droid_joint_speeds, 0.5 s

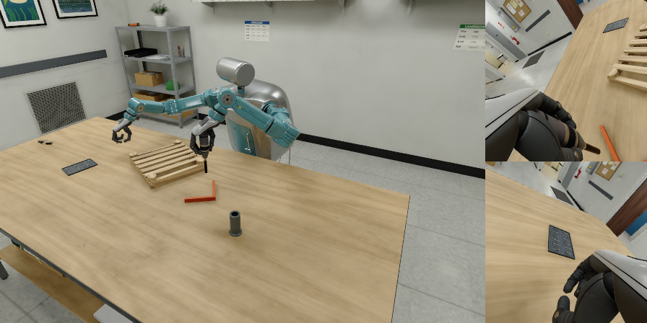R joints 86 45 -46 79 47 -79 46, 723 -352 69, 6 14 -99, 93 -37 0, 0, tips 17 36 106, 19 58 108, 6 44 74. L joints 117 55 -61 90 86 -92 15, 610 311 245, -5 0 -100, -94 33 4, 25, tips 13 -24 123, 24 -62 125, 5 -65 125. Torso joints 107. Base. Camera 1138 1201 761, -55 -68 -49, -77 64 -2

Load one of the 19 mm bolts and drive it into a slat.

[-0.01, 0.00, 0.00, 0.00, 0.00, 0.01, 0.00, 1.00, 0.000, 0.000, 0.000, 0.000, 0.000, 0.000, 0.000, 0.000, 0.000, -0.07, -0.26, 0.02, 0.25, 0.15, 0.15, -0.08, 0.90, 0.000, 0.000, 0.000, 0.000, 0.000, 0.000, 0.000, 0.000, 0.000, 0.003, 0.000, 0.000, 0.000]
